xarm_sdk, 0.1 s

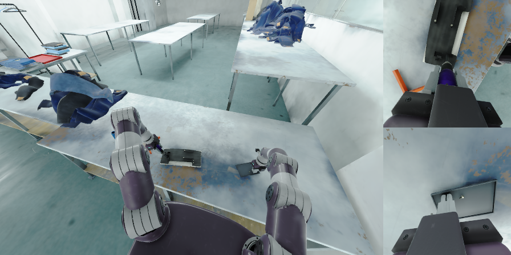R 570 -279 15, 0 0 -100, -43 90 0, 2. L 444 399 153, 16 -29 -95, -95 -30 -7, 37. Base. Camera 21 26 900, 67 22 -71, 31 -95 0
right.set_servo_cartesian([570.2, -279.1, 15.1, -180.0, -0.3, -154.5])
right.set_gripper_position(17)
left.set_servo_cartesian([444.4, 399.2, 153.4, -176.0, -18.6, -73.8])
left.set_gripper_position(333)
base.move(0.0, 0.0, 0.0)

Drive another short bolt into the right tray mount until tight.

right.set_servo_cartesian([570.2, -279.0, 14.7, -180.0, -0.3, -154.5])
right.set_gripper_position(0)
left.set_servo_cartesian([437.9, 410.2, 150.8, -175.4, -23.1, -74.1])
left.set_gripper_position(0)
